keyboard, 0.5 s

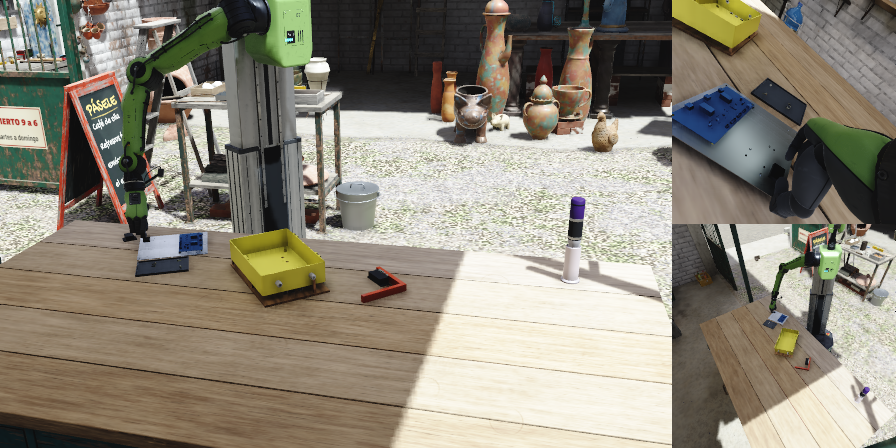R -616 795 1979, -1 99 14, 16 14 -98, 16, tips 17 25 107, 17 68 108, 7 44 74, -10 40 66. Base. Camera 1590, -1 37 93, 100 3 0

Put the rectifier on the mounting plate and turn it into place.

> d1 f20 k2 j1
